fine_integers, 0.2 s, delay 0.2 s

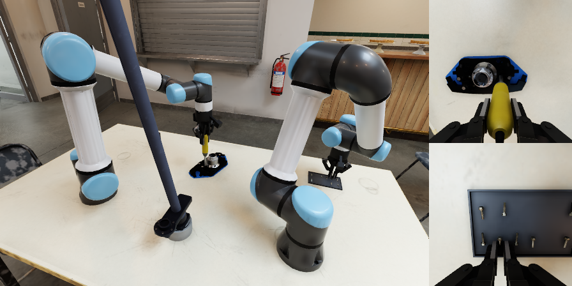R 529 -561 28, 0 0 -100, 2 100 0, 8. L 379 44 184, 1 -2 -100, -94 34 -1, 29. Camera -506 -309 682, 83 28 -48, 33 -94 1
52924,-56127,2816,236,31406,26,809,37934,4393,18389,18051,-25694,283,2909

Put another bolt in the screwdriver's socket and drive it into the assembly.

52917,-56109,2714,230,31406,48,146,37878,4428,17909,18053,-25689,299,1960
